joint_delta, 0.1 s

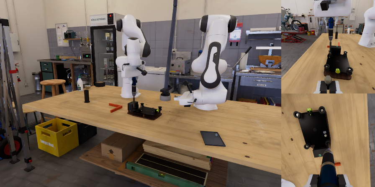R joints 0 0 36 133 1 47 -41, 474 -60 1005, 0 2 -100, 97 -24 0, 29. L joints -21 16 11 146 80 81 19, 465 238 923, 9 -98 -16, -100 -9 0, 4. Camera 1516 540 1229, -86 -45 -25, -47 88 0

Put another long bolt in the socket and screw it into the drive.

R500499500498499504501471 L500499500500500500500496
